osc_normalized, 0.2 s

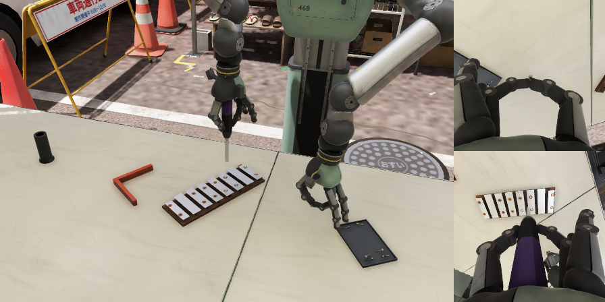R 524 -193 221, -1 0 -100, -82 57 1, 21, tips 0 -22 144, 23 87 142, 0 18 145, -23 78 145. L 609 70 58, 8 -12 -99, -43 -90 7, 0, tips 0 8 129, 23 -85 141, 0 -5 130, -23 -85 141. Base. Camera 1503 81 808, -80 -23 -56, -28 96 1

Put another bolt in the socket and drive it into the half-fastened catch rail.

[0.030, 0.074, 0.012, -0.013, -0.001, -0.041, 0.89, 0.000, 0.000, 0.000, 0.000, 0.000, 0.000, 0.000, 0.000, 0.000, 0.000, 0.000, 0.000, -0.005, -0.024, 0.072, -0.189, 0.055, 0.558, 1.00, 0.000, 0.000, 0.000, 0.000, 0.000, 0.000, 0.000, 0.000, 0.000, 0.000, 0.000, 0.000, 0.000, 0.000, 0.000]
